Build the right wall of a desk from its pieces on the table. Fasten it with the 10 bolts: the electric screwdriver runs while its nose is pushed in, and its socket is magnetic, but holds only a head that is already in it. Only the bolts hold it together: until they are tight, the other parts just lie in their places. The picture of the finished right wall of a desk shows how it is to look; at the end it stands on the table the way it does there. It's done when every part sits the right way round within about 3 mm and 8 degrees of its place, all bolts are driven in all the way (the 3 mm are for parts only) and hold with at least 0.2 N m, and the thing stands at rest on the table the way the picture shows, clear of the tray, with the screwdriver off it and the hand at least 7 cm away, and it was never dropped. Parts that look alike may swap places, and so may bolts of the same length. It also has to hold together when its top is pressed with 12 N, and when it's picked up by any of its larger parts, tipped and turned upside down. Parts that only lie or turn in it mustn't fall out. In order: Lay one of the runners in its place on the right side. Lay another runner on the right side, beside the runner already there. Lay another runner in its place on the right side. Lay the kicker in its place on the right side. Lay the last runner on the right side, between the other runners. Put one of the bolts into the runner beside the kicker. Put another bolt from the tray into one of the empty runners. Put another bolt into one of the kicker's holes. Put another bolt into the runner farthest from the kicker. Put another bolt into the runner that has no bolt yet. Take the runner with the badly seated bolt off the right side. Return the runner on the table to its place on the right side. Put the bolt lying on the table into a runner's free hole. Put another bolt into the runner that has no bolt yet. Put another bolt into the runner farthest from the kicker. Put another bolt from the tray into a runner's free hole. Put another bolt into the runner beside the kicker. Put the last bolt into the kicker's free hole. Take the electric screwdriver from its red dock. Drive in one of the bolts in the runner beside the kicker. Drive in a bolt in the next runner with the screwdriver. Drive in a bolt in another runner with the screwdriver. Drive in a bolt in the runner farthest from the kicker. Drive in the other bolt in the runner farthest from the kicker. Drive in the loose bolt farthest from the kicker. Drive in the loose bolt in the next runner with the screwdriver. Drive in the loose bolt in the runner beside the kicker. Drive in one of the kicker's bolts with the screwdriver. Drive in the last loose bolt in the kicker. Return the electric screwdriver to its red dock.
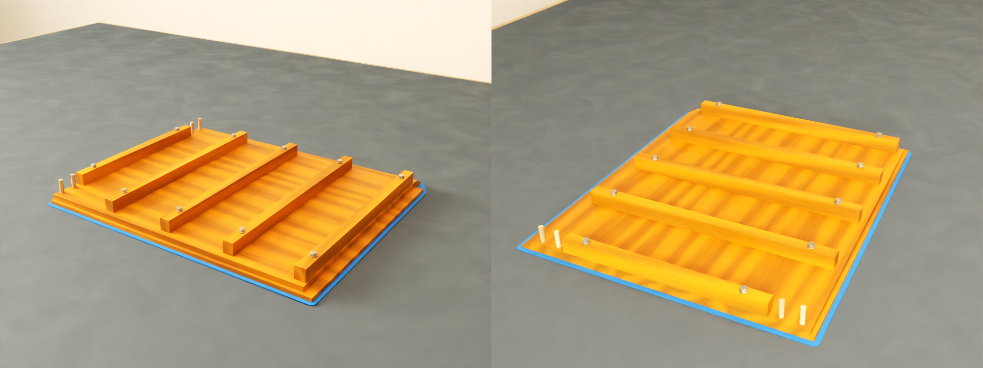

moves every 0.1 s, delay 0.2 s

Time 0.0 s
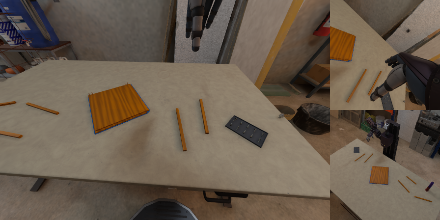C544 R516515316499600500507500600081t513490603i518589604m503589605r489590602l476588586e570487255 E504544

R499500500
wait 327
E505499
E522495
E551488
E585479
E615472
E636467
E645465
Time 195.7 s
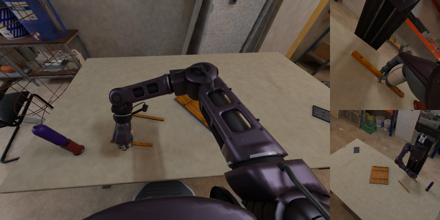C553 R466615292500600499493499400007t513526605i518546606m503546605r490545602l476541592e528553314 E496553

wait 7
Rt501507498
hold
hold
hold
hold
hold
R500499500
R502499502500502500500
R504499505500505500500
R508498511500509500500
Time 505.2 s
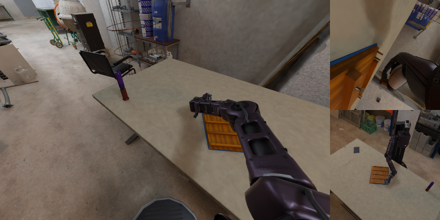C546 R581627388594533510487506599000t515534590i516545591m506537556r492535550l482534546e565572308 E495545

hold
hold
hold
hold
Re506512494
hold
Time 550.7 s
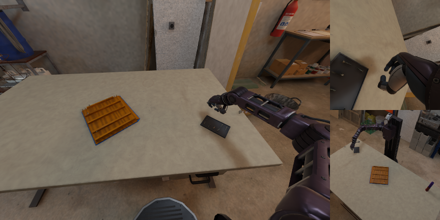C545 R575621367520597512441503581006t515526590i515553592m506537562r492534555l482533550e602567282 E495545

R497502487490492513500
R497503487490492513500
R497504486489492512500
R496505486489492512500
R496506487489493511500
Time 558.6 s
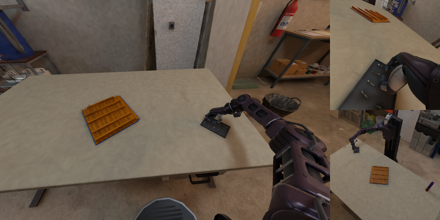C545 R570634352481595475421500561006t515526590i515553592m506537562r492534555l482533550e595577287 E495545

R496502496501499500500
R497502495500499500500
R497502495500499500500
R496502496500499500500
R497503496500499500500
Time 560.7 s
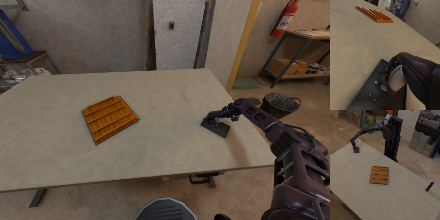C545 R567638350481595475419499559006t515526590i515553591m506537562r492534555l482533550e596579285 E495545

R500501498t500503499i500497499m500500499r500500499l500500499
R501500498t500505498i500495498m500500497r500500497l500500498
hold
Rt500504499m500500497l501500498
Ri500498500m500500497r500500498l501500498
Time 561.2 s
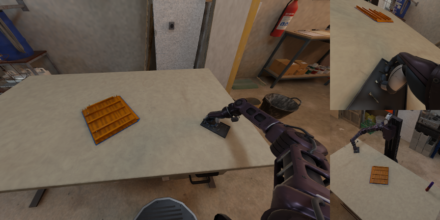C545 R568638349482595475419500559001t515529589i515549590m506537561r492534553l482533549e596579285 E495545

Rt500502500r500500498
Rt500502500i500498500m500500497r500500498l500500498
Rt500502500i500498500r500500498l500500498
Rt500502500m500500498r500500498
Rm500500498r500501498l500500498
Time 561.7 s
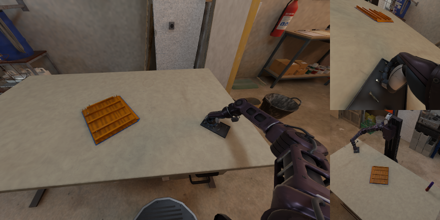C545 R568638349482595475419500559000t515533588i516546590m506537556r492534550l483533546e596579285 E495545

Rt500498502i500502502l500501499
Rm500500502r500501501l500501501
R500500499i500501501m500500504r500500503l500500503
R500501499t500497500i500502500m500500505r500500504l500500504
Rm499500504r500499504l500499503
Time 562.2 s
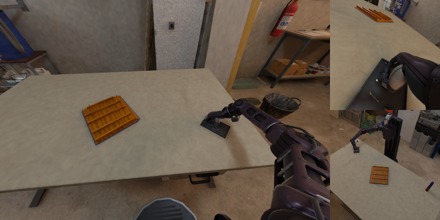C545 R568638349482595475419499559000t515533590i516547591m506537555r492535549l482534545e596579285 E495545

Ri499502500
Rt500502500i500498500
Rt500505499i500495499m500500499r500500499l500500499
Rm500500497r500500498l500500498
Rt500504499
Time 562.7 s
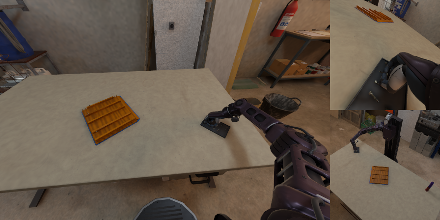C545 R568638349481595475419499559000t515532589i516547591m505537560r492534554l482533548e596579285 E495545

Rt500502499m500500497r500500498l501501498
Rr500500498
Rm500500498
Rt500503499r500501499l500501499
R499499500r500501499
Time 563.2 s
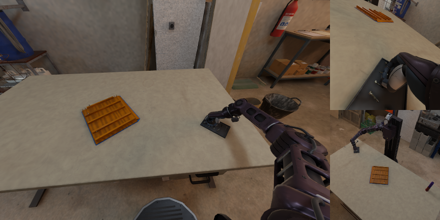C545 R568638349481595475419499559000t515534589i516545591m505537556r492534550l483534546e596579285 E495545

R499497500
R499495500r499501499l500500499
R499491499
R499489499t500502499
R499489499
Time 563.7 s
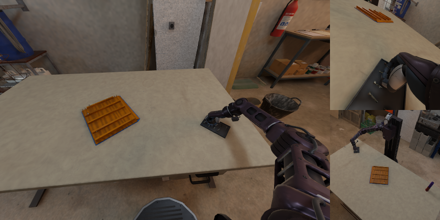C546 R568636349482595475419500559000t515534589i516545591m505537555r491535549l482534544e597579285 E495545

R499492499l500500501
hold
Rm500500501
Rr500500501
Ri500498499
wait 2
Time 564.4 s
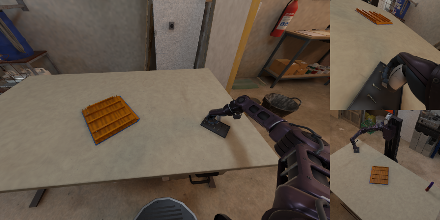C545 R568633349482595475419499559000t515534589i516545591m505537556r491535550l482534545e598577284 E495545

hold
hold
hold
hold
hold
Rt501502499
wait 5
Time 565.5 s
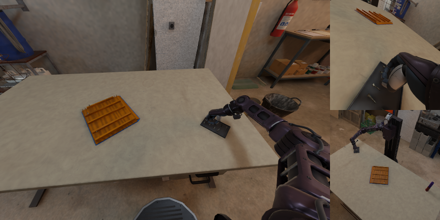C545 R568633349482595475419499559000t515534589i516545591m505537556r491535550l482534545e598577284 E495545

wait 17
R499496499
R500493499
R499488500
R497484501502500498500
R493481503504500496500
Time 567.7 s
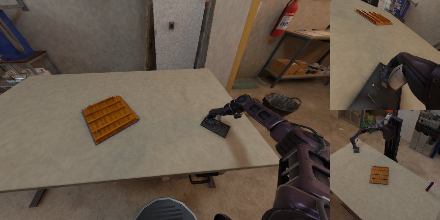C545 R568631349482595475419499559000t515534589i516545591m505537556r491535550l482534545e598576284 E495545

R490480505506501495500
R488483508509502492500
R485488509512501490500
R484491510513501489500
R486492510514502489500
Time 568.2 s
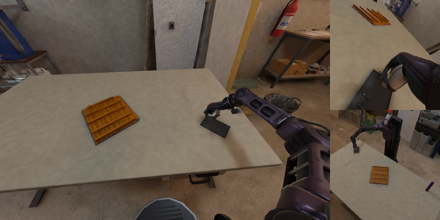C545 R562622354496600491420502560000t515534589i516545591m505537556r491535550l482534545e601572282 E495545

R488494508514502488500
R490496505514501488500
R492496503515501488500
R495497501515501489500
R496498500513501490500e504496496
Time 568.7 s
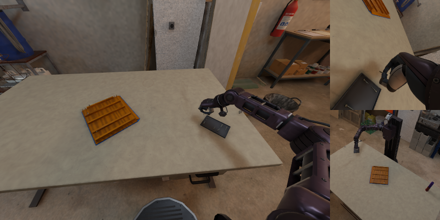C545 R558620359516598515422503563000t515534589i516545591m505537556r491535550l482534545e603569281 E495545

R496499499511501491500
R496499499509501493500
R498500499506500495500
R499499500503500497500
hold
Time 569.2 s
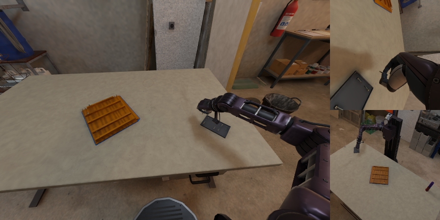C545 R557619359530590532424502565000t515534589i516545591m505537556r491535550l482534545e604569280 E495545

R499499499501500499500
hold
R499500499500500500500
R499500500 B500501501
B498507508
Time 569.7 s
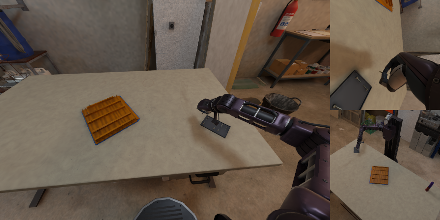C545 R557618359531589533424502565000t515534589i516545591m505537556r491535550l482534545e604569280 E495545

B496518520
B492530533
B489541545
B486550555
B484557563
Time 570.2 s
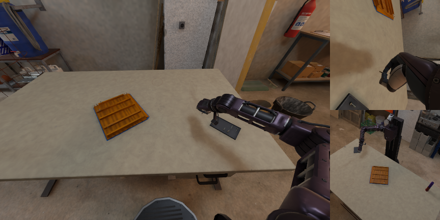C546 R557618359531589533424502565000t515534589i516545591m505537556r491535550l482534545e607569278 E495545

B483560568
B482561570
B482562569
B483558565
B485552559
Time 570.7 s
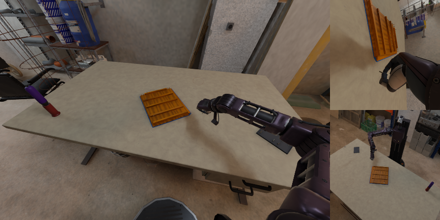C546 R557619359531589533424503565000t515534589i516545591m505537556r491535550l482534545e604569279 E495545

B488544550
B491535539
B494524526
B497512513
hold
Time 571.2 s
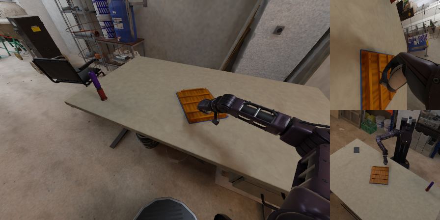C545 R558618360532589533424503565000t515534589i516545591m505537556r491535550l482534545e605569280 E495545

hold
hold
hold
hold
hold
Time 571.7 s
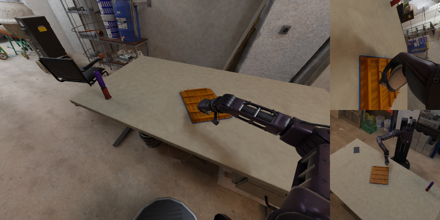C545 R557619360531589533424502565000t515534589i516545591m505537556r491535550l482534545e604569280 E495545

hold
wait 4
R499499499501500499500t500502499
R498499500502500498500
R497500500505501496500
R495501499507501494500
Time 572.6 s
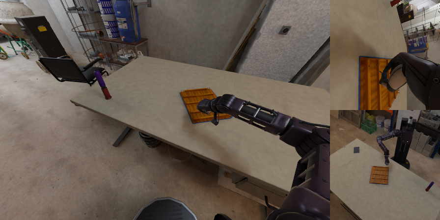C545 R557618360532588534424503565000t515534589i516545591m505537556r491535550l482534545e604569280 E495545

R495501499509501492500
R494500499512501490500
R494501499513501489500
R494501500513501489500
R494501500513500489500
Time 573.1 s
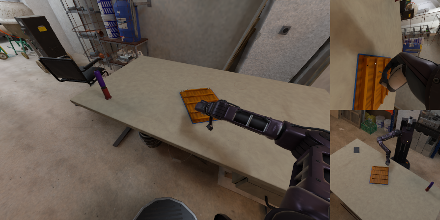C545 R555619360546574548426502567000t515534589i516545591m505537556r491535550l482534545e602573280 E495545

R494502499514500488500
R495503499513500488500
R495503499512500489500
R495503499511500491500
R496503499509500493500
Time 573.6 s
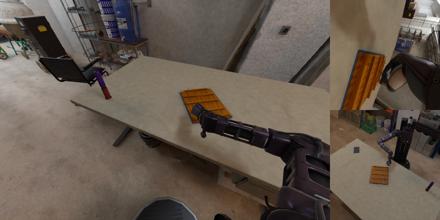C545 R554619361559550563426502568000t515534589i516545591m505537556r491535550l482534545e599580281 E495545

R497504499506500495500
R498504499503500496500
R498503499
hold
R499500499
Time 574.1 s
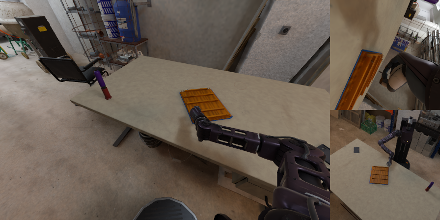C545 R553621361563539567426502568000t515534589i516545591m505537556r491535550l482534545e597584281 E495545

hold
hold
hold
hold
R499500500501500500500
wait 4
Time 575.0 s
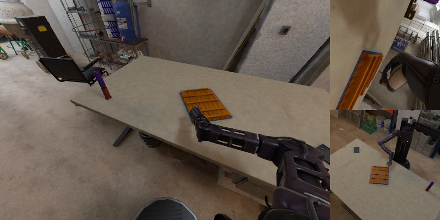C545 R552621361563538568426501568000t515534589i516545591m505537556r491535550l482534545e597585281 E495545

hold
R500499499
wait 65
R499500500
R499503500499500501500
R499505499498500502500
R499505499
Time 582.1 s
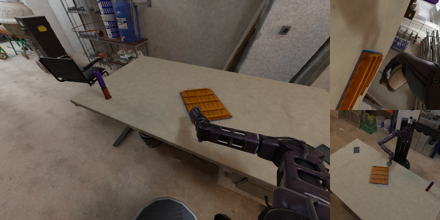C545 R553622361562540567426501568000t515534589i516545591m505537556r491535550l482534545e597585281 E495545

hold
R499501500
hold
hold
hold
Re500506495
